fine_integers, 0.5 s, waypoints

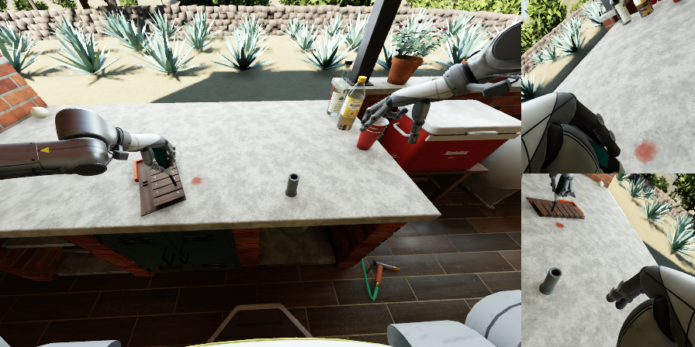R 539 -379 281, 0 0 -100, 64 77 0, 104, tips 9 -10 133, 26 112 135, 7 112 136, -11 43 71. L 584 302 144, 6 -2 -100, -85 53 -6, 21, tips 16 -32 133, 25 -64 134, 6 -74 135, -12 -65 130. Base. Camera 134 -4 553, 69 -3 -72, -4 -100 0
53863,-37856,28085,-10749,-29497,18,10370,878,-982,13309,2579,11226,13494,707,11224,13566,-1108,4340,7107,58414,30236,14367,-15094,27096,-682,2109,1562,-3179,13255,2504,-6388,13389,631,-7427,13522,-1163,-6515,13017,0,0,0

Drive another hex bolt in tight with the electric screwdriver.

53885,-37846,28084,-10751,-29497,36,10324,922,-979,13368,2599,11237,13455,705,11238,13565,-1112,4313,7031,58406,30215,13881,-15124,27138,-661,660,661,-5592,12384,2458,-6101,13261,600,-5648,12751,-1075,-6034,12868,0,6,1
